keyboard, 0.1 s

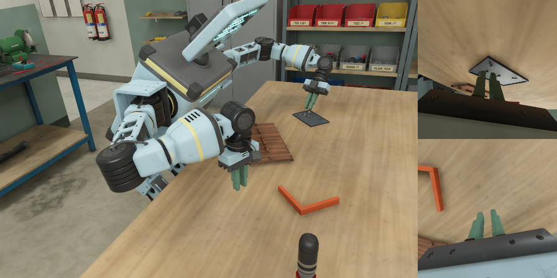R 46 567 785, 0 100 0, -78 0 -63, 17. L 418 639 1459, -43 79 -44, 72 0 -70, 10. Base. Camera 674, -3 47 88, 100 7 0

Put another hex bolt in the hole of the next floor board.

L> a3 f1 s3 e1
